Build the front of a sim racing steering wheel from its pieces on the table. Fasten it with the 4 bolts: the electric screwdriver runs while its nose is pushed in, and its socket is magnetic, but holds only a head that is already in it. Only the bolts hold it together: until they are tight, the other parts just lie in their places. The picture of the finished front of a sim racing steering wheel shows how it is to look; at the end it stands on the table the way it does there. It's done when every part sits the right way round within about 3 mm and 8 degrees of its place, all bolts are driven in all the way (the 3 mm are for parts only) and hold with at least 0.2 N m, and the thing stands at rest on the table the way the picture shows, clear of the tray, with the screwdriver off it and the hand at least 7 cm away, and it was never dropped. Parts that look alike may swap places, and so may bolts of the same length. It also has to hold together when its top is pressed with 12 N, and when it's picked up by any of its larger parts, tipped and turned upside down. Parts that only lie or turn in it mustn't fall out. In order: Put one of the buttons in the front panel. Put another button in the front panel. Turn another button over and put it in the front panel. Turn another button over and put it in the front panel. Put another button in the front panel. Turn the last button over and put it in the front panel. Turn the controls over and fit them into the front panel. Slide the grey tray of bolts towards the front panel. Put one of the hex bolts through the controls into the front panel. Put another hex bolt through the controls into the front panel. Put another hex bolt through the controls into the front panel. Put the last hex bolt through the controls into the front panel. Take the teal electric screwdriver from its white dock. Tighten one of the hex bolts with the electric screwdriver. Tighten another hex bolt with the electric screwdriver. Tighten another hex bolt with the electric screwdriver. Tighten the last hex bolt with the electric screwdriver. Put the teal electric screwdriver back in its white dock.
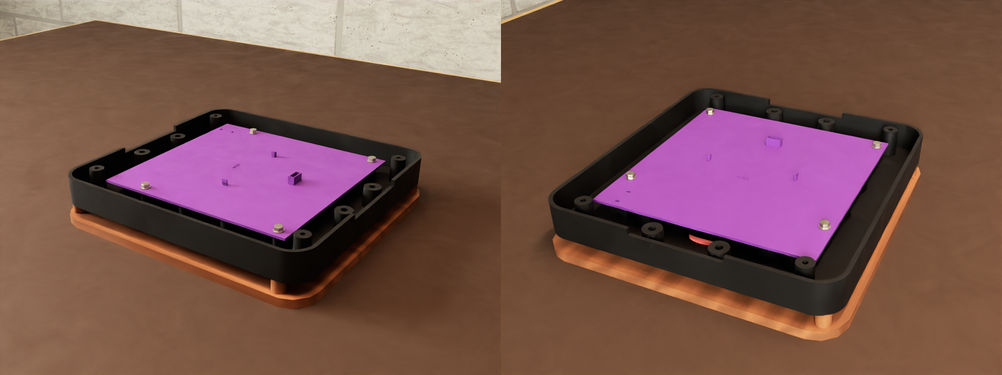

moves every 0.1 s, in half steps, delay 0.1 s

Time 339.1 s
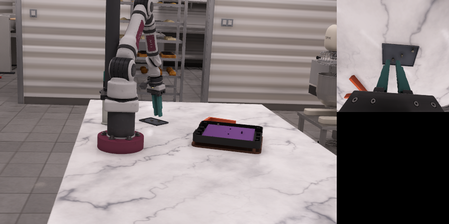C513 R494615739513598512429501570016

hold
hold
hold
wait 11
R501504502
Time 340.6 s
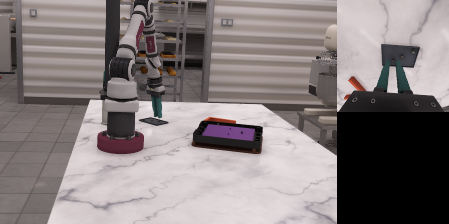C513 R494617739513598512429501570016

R501512502501498502500
R501518502501496502500
R501522502
R501520502500498500500
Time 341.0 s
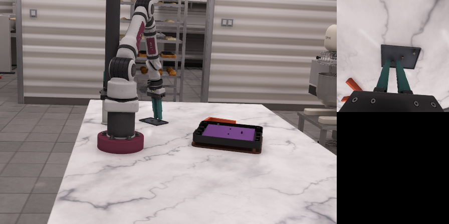C513 R494619739512598512428500569016

R500514500
R500508500500500500484
hold
hold
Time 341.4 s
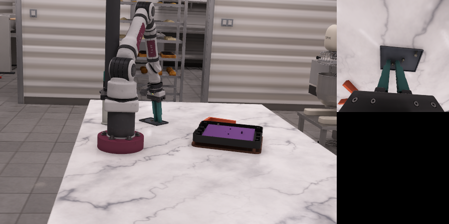C513 R495622739512599512427501569009

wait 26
R500498500
R500488500
R502476499
R508470490497498502500
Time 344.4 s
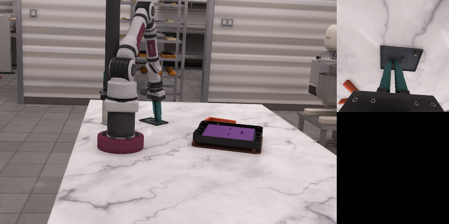C513 R495621739512598512428500569008

R515466480492496503500
R526454467487494506500
R535442456481494508500
R545440442475492510500
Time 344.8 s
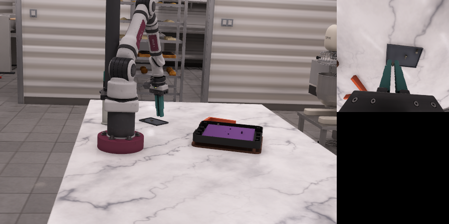C513 R498613735509599509426501567008

R552446432472490512500
R554462420469488515500
R555478415466486514500
R553492416463486514500
